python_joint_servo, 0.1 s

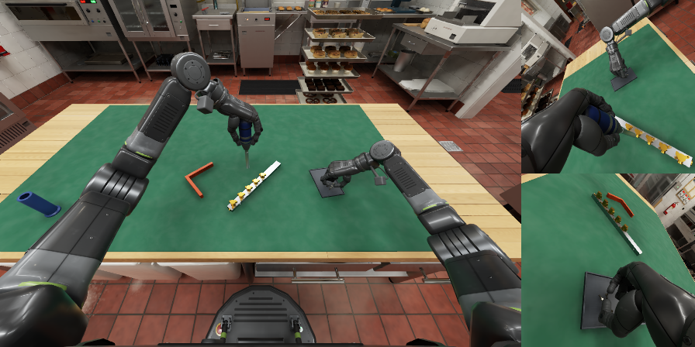R joints 47 41 -35 68 89 -78 -70, 529 -288 15, 0 4 -100, 24 97 4, 3, tips 18 34 107, 18 60 108, 6 43 74, -10 40 66, -21 39 59. L joints 71 19 -39 85 76 -93 -23, 524 43 254, 0 0 -100, -26 97 0, 25, tips 15 -25 124, 24 -65 125, 7 -66 126, -10 -43 56, -22 -42 50. Torso joints 263. Base. Head 0 46. Camera 106 -1 589, 65 0 -76, 0 -100 0
right.servo_j([0.815, 0.722, -0.617, 1.184, 1.548, -1.363, -1.224])
right.gripper.move(0.003)
right.move_thumb(0.018, 0.034, 0.107)
right.move_index(0.018, 0.060, 0.108)
right.move_middle(0.006, 0.043, 0.074)
right.move_ring(-0.010, 0.040, 0.066)
right.move_little(-0.021, 0.039, 0.059)
left.servo_j([1.241, 0.324, -0.684, 1.492, 1.322, -1.630, -0.394])
left.gripper.move(0.025)
left.move_thumb(0.015, -0.025, 0.124)
left.move_index(0.024, -0.065, 0.125)
left.move_middle(0.007, -0.066, 0.126)
left.move_ring(-0.010, -0.043, 0.056)
left.move_little(-0.022, -0.042, 0.050)
torso.move(0.263)
base.move(0.000, 0.000, 0.000)
head.move(0.000, 0.797)

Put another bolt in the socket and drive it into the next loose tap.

right.servo_j([0.802, 0.720, -0.617, 1.188, 1.545, -1.351, -1.226])
left.servo_j([1.243, 0.324, -0.684, 1.492, 1.323, -1.631, -0.394])
left.gripper.move(0.010)
left.move_thumb(0.018, -0.059, 0.111)
left.move_index(0.021, -0.048, 0.119)
left.move_middle(0.006, -0.050, 0.119)
